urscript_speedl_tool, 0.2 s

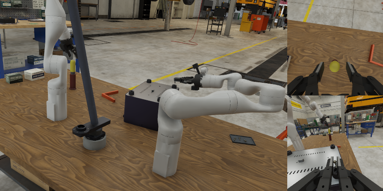R 242 414 1426, -87 17 47, 49 10 87, 8. L -434 388 1689, 22 87 45, 90 0 -44, 57. Camera 627, 3 35 94, 100 -10 0

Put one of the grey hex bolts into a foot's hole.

speedl(in_tool([-0.018, 0.003, 0.001, 0.01, 0.02, -0.01]), a=5) # right
rq_move(237) # right
speedl(in_tool([0.000, 0.000, 0.000, 0.00, 0.00, 0.00]), a=5) # left
rq_move(86) # left
